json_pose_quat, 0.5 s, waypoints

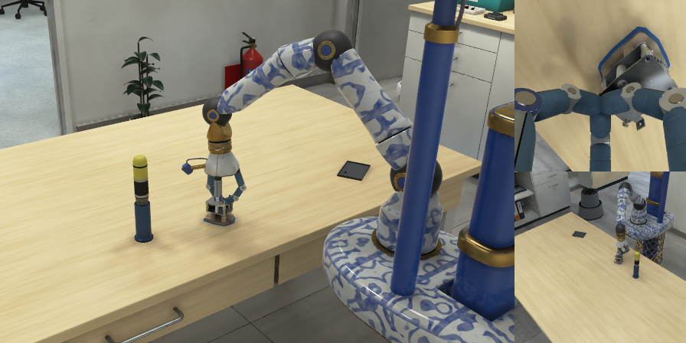R 483 219 62, -11 -2 -99, 63 -77 -6, 0, tips 0 -7 132, 7 4 132, -7 4 132. Base. Camera -750 1092 884, 71 -56 -43, -61 -79 3
{"arm": {"position": [0.483, 0.219, 0.062], "rotation": [0.009, -0.939, -0.338, 0.057], "gripper": 0.000, "thumb": [0.000, -0.007, 0.132], "index": [0.007, 0.004, 0.132], "middle": [-0.007, 0.004, 0.132]}, "base": [0.000, 0.000, 0.000]}

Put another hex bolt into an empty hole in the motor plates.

{"arm": {"position": [0.483, 0.219, 0.058], "thumb": [0.000, -0.005, 0.131], "index": [0.002, 0.000, 0.127], "middle": [-0.004, 0.001, 0.130]}}
